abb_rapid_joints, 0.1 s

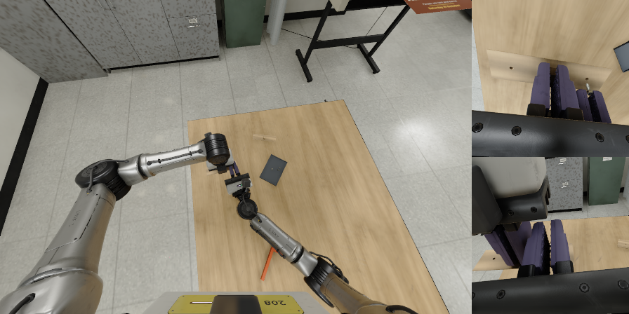R joints -2 11 -48 104 -84 -31 87, 428 14 980, 95 31 7, 31 -95 1, 6. L joints 54 26 -80 105 57 -92 -89, 430 59 964, 0 0 -100, 26 -97 0, 7. Torso joints 489. Base. Head 0 69. Camera 216 0 1612, 37 0 -93, 0 -100 0
T_ROB_R: MoveAbsJ [-2.3,11.1,-47.9,104.3,-84.1,-31.0,86.9], vmax, fine, tool0;
T_ROB_R: g_MoveTo 6.2;
T_ROB_L: MoveAbsJ [53.6,25.6,-79.7,105.3,56.8,-92.2,-89.2], vmax, fine, tool0;
T_ROB_L: g_MoveTo 6.6;
Set_torso [488.6];
Set_base [0.0,0.0,0.0];
Set_head [0.0,68.5];

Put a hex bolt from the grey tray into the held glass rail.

T_ROB_R: MoveAbsJ [-1.7,10.7,-47.7,103.7,-83.5,-30.8,86.7], vmax, fine, tool0;
T_ROB_L: g_MoveTo 0.0;
Set_base [0.1,0.0,0.0];
